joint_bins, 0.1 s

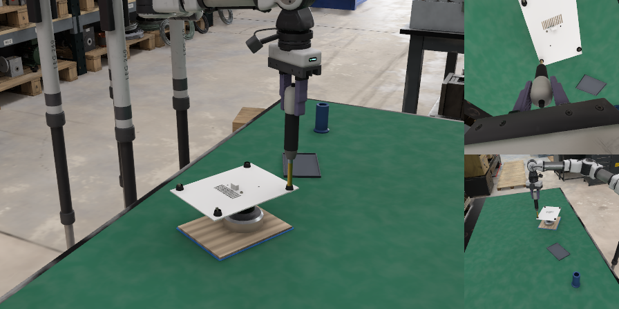R joints 73 100 -88 69 -83 95 116, 735 -388 281, 1 -2 -100, -87 50 -2, 35. Torso joints 678. Base. Camera 1157 -1436 670, -43 81 -40, 88 47 -1

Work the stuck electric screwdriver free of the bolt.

128 128 128 128 128 128 128 57 128 128 128 128
